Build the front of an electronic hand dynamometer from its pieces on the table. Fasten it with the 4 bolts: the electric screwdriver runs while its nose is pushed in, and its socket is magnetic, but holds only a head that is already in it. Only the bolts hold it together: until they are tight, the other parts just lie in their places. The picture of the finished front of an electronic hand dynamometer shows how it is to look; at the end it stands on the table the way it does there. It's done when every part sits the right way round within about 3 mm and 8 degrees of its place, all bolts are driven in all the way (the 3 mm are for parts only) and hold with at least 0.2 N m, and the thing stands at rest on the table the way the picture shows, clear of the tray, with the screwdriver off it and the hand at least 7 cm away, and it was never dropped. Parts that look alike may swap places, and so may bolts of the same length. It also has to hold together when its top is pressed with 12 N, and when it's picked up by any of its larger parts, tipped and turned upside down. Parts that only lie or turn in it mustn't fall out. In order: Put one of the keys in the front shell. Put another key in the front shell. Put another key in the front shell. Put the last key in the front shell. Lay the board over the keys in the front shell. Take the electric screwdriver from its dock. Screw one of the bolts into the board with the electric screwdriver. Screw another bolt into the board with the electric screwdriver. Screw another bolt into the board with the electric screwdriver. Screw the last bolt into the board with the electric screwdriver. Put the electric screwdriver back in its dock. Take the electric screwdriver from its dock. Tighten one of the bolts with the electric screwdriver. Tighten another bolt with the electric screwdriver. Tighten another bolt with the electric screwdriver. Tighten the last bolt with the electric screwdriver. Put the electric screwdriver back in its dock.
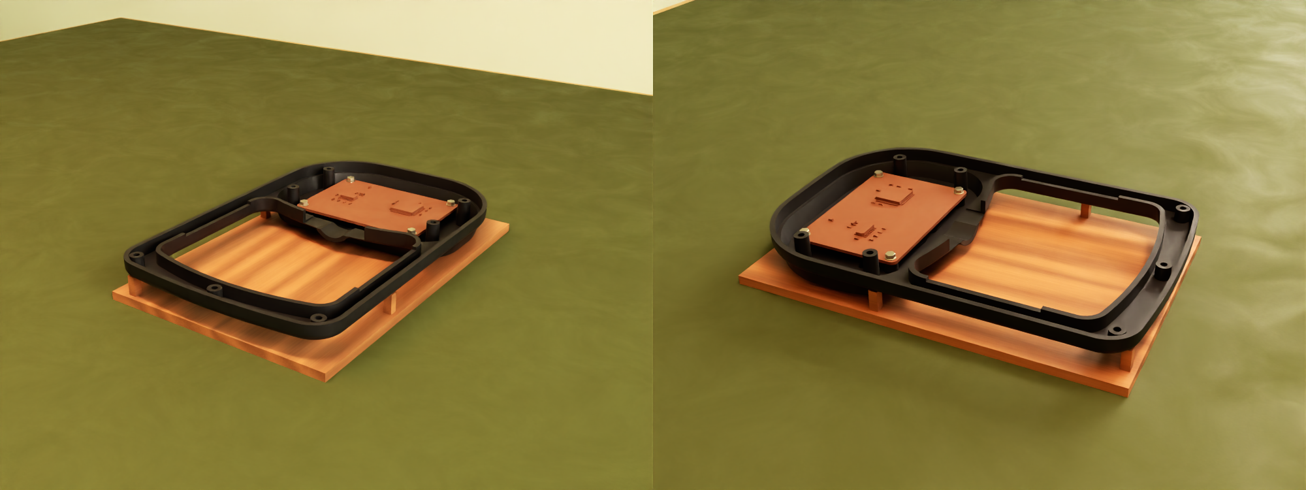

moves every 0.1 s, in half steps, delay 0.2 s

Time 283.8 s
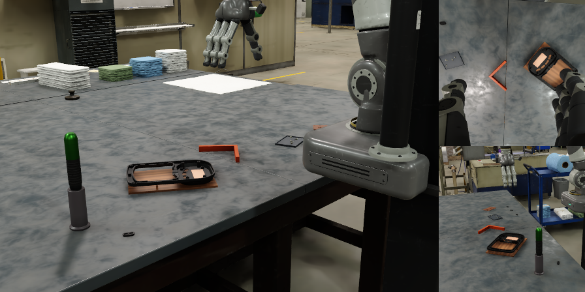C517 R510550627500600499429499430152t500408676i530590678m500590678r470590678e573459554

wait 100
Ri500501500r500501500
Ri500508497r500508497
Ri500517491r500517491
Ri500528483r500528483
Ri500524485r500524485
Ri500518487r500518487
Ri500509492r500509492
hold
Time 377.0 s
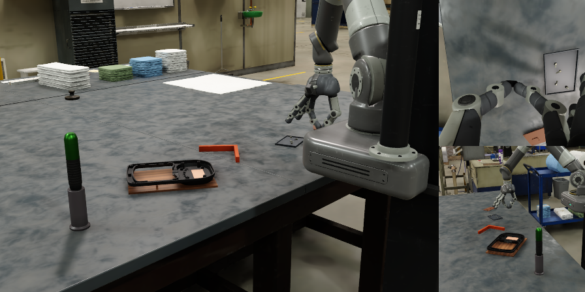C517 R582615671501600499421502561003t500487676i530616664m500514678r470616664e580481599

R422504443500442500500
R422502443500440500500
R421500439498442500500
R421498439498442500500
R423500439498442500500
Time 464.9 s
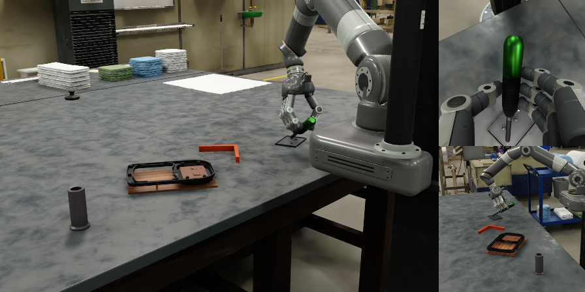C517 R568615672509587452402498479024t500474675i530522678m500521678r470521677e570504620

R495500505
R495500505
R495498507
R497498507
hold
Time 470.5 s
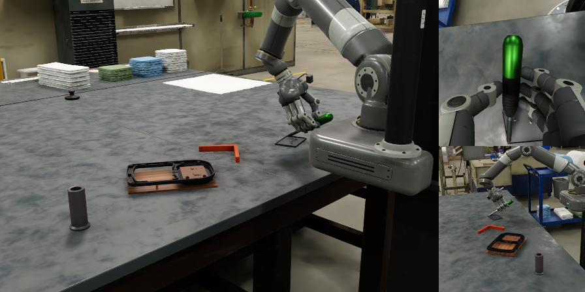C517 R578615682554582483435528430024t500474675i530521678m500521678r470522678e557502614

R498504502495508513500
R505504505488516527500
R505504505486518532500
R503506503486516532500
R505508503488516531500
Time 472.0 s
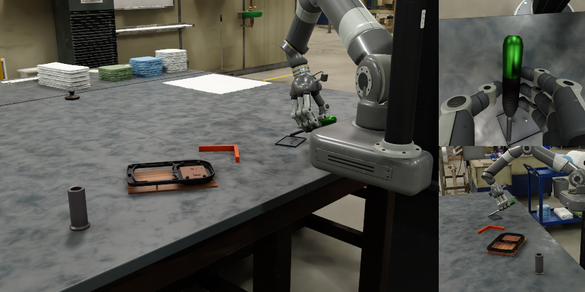C517 R581615679526589464420498440024t500474675i530521678m500521678r470522678e572502619

R503492497495500497500
hold
hold
hold
hold
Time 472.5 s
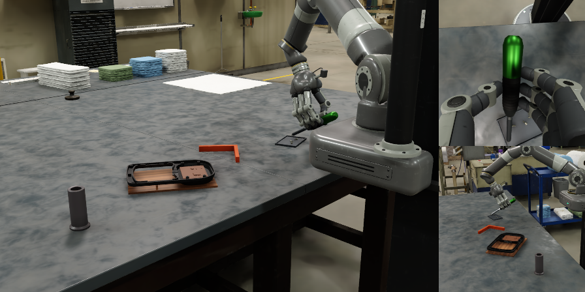C517 R581613679528587460420498440024t500474675i530521678m500521678r470522678e572503620

hold
hold
hold
hold
hold
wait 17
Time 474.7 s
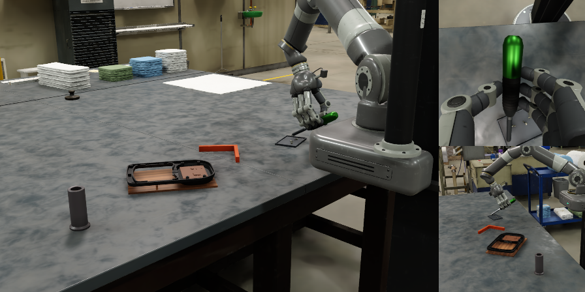C517 R581613679528587460420498440024t500474675i530521678m500521678r470522678e571503620

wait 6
Ri500488495
hold
hold
Ri500488496
hold
hold
hold
hold
R498496498
R490486492500504498500
R480474484498508498500
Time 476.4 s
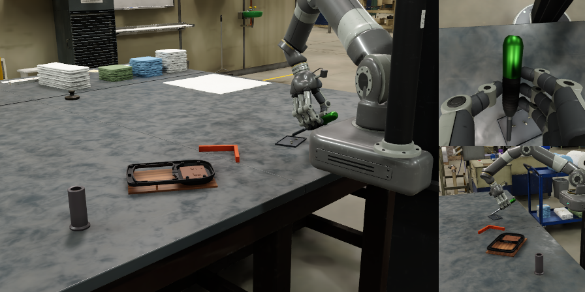C517 R581613679528587460420498440024t500474675i530521678m500521678r470522678e571503620

R466464477495512497500
R455456471493516495500
R441450462489522494500
R433448453486526493500
R426456453484528493500
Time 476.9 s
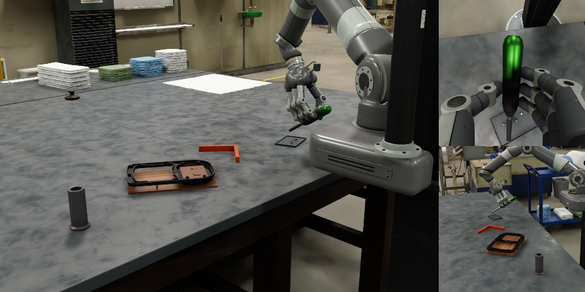C517 R574605673526585455415499447024t500474675i530521678m500521678r470522678e569500617

R422466453484530493500
R421474458485530495500
R422480462483530496500
R424484463481530498500e479524507
R425488465481530498500
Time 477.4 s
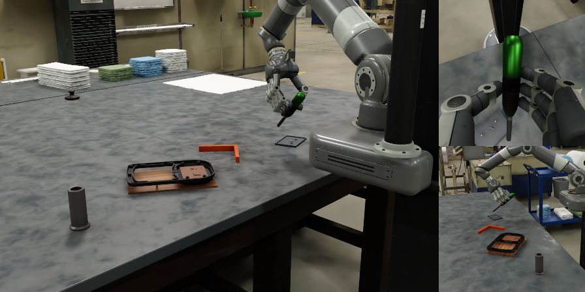C517 R554594661517577439404499472024t500474675i530521678m500521678r470522678e563500615

R427486465484530499500
R431488466484530499500
R434486467482528500500
R432486472482528502500r500487495
R435486473484530503500
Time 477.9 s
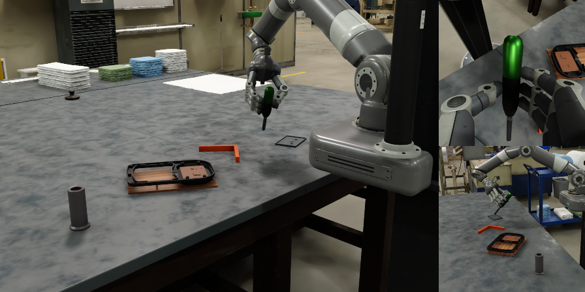C517 R533590651499566425400499500024t500474675i530521678m500521678r470522678e558504616

R439486472484530503500
R441488474482530504500e481498490
R441490474483530506500
R443492473485528507500
R449490474485528507500
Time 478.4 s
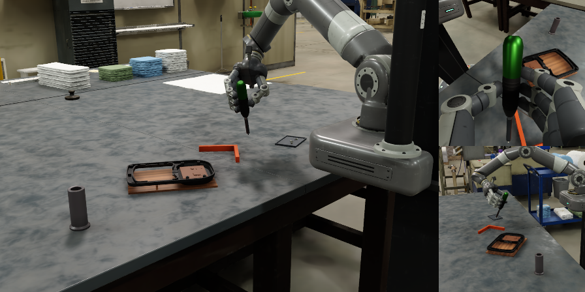C517 R514586643476553418404499528024t500474675i530521678m500521678r470522678e555505615

R452490476485530507500
R452492476486530509500
R453494473486528509500
R455496473486528509500e476490475
R457496471486530511500
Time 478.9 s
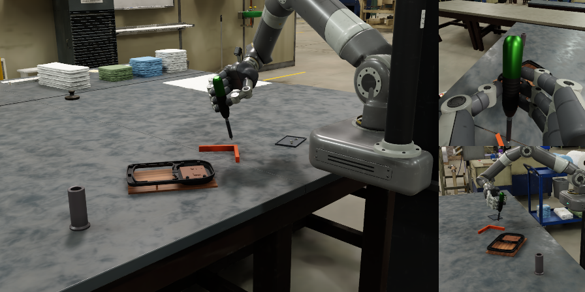C517 R498584636451538422415499553024t500474675i530521678m500521678r470522678e550502610

R460496468488528513500
R464496467488528513500
R466498466488528513500
R466500466488528513500
R468502464490528512500e478490474
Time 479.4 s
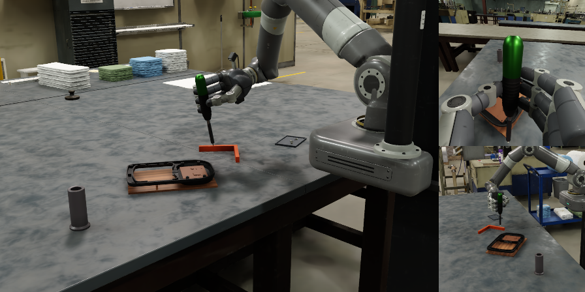C517 R486583628428522434433499574024t500474675i530521678m500521678r470522678e544498603

R472506465490526512500
R476508464492524512500
R481512467494522511500
R486516472496518509500
R492518481497510505500
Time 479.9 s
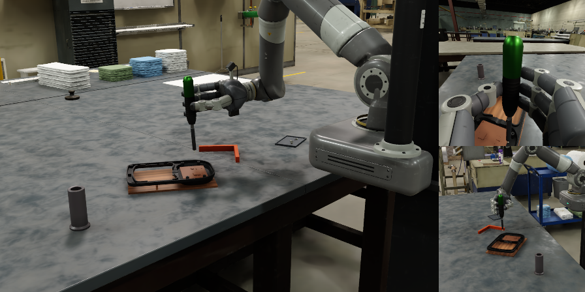C517 R476584618411507454454500589024t500474675i530521678m500521678r470522678e540496597

R496516491498506502500
R499514496498504502500
R502514498
R500510502e493512504
R500506502
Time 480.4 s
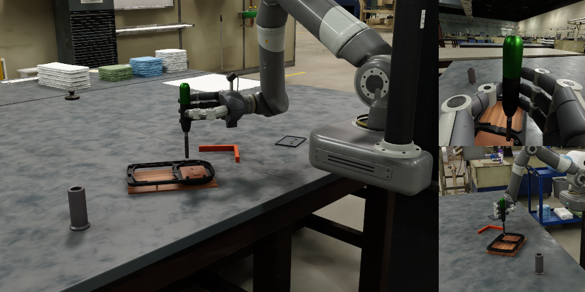C517 R474588614407501463463500593024t500474675i530521678m500521678r470522678e537498597

R500504498
hold
hold
hold
hold
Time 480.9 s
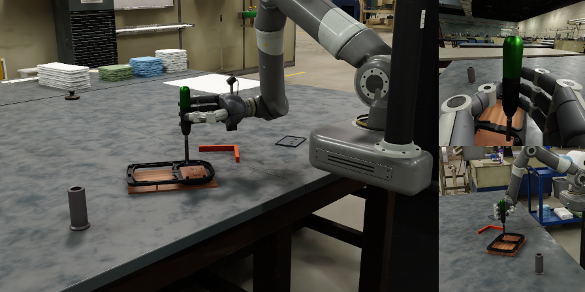C517 R474590614407501463463500593024t500474675i530521678m500521678r470522678e536500598

hold
hold
hold
hold
Rr500488496
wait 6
